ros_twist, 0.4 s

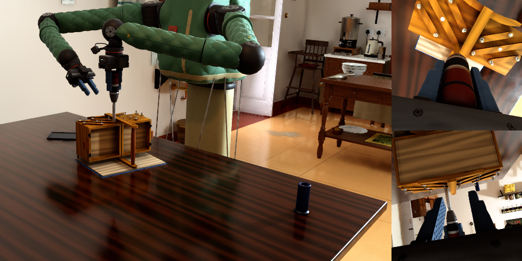R 673 -46 238, 8 83 -56, -99 10 0, 33. L 747 166 297, 0 0 -100, -100 0 0, 35. Camera 1955 1449 631, -78 -57 -27, -60 80 5

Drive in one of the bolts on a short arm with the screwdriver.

right_twist: {linear: {x: 0.000, y: 0.000, z: 0.000}, angular: {x: 0.00, y: 0.00, z: 0.00}}
right_gripper: {position: 0.033}
left_twist: {linear: {x: 0.000, y: 0.000, z: 0.000}, angular: {x: 0.00, y: 0.00, z: 0.00}}
left_gripper: {position: 0.025}
